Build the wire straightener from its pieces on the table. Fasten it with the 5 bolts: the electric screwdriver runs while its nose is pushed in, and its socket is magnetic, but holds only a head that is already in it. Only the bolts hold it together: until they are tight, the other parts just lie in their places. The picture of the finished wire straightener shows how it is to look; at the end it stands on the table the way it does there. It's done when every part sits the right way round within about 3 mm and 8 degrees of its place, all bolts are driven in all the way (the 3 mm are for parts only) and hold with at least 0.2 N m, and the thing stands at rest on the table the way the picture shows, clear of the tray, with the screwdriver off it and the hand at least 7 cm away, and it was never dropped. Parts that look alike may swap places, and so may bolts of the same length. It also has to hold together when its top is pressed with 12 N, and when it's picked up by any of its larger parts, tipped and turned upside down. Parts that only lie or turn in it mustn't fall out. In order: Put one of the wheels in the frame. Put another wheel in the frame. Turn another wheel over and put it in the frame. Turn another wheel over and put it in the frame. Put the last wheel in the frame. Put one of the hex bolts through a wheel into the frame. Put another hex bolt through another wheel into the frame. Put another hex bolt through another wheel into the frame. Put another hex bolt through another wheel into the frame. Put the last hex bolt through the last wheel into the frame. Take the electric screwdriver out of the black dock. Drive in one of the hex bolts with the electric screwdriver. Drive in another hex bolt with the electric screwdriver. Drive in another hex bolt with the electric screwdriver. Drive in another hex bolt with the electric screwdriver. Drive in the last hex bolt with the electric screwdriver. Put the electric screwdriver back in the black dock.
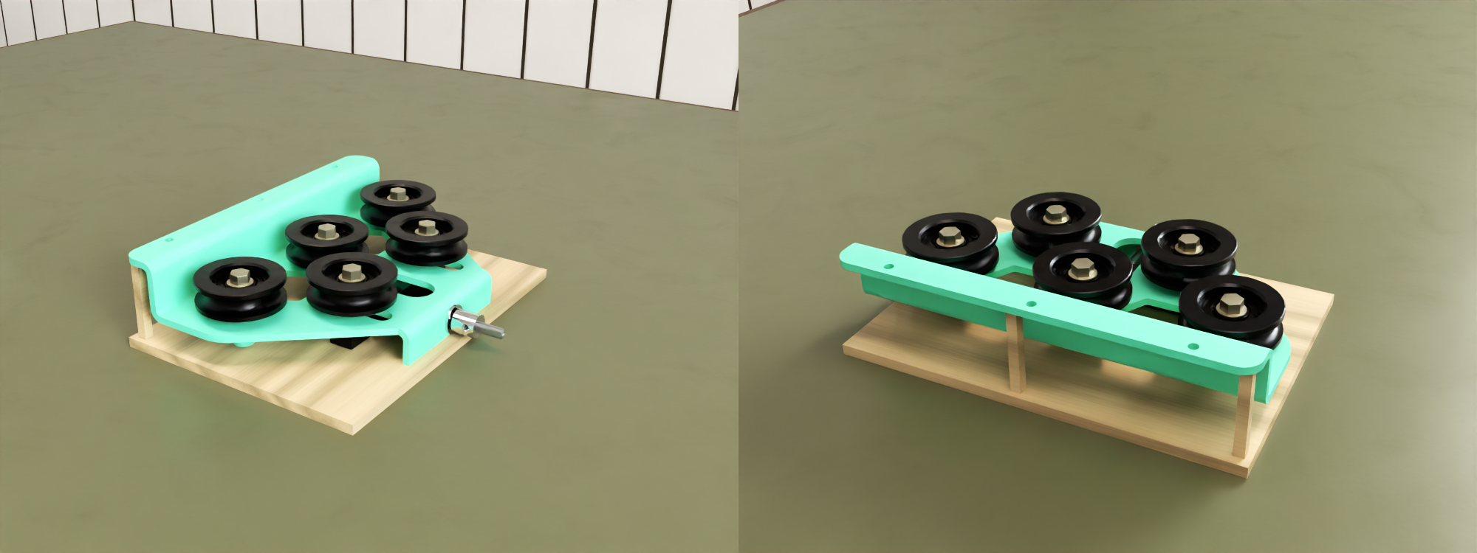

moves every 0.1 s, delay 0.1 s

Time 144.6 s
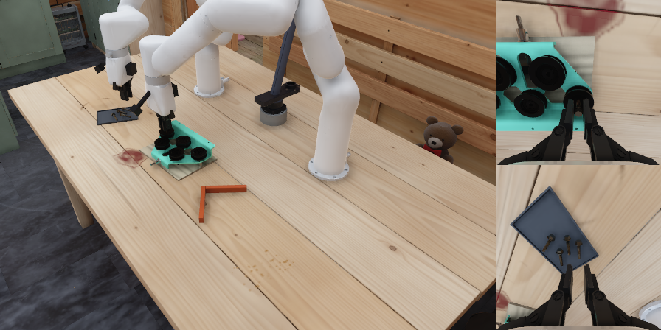C538 R386685590500600500534500594016e457562637 L430685540501600500432501573013e518576506

L501500497
L501501499
L500501500
L500502500
L500502500
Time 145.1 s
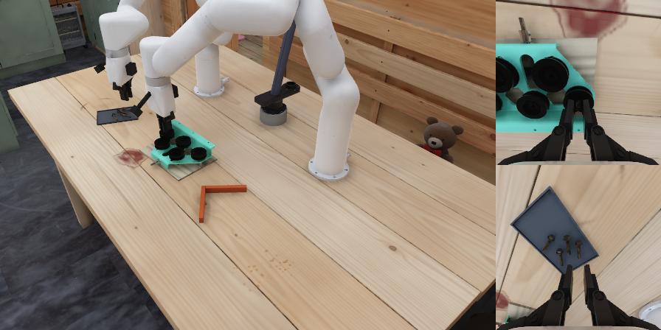C538 R386685590500600500534500594016e457562637 L430685539501600500431501573013e518575506

L500502500
L500502500
L500503500
hold
L500502500
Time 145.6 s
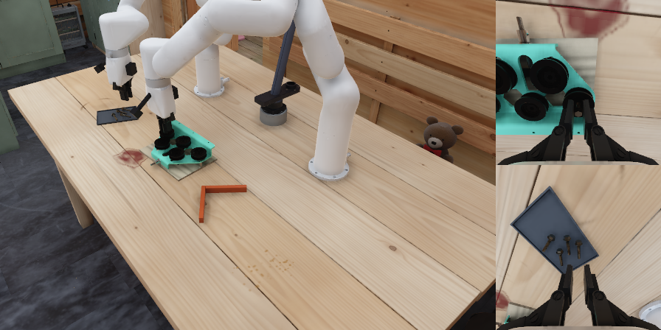C538 R386685590500600500534500594016e457562637 L430686539501600500431501573013e517576506

hold
L500502500
L500501500
L500502501
hold
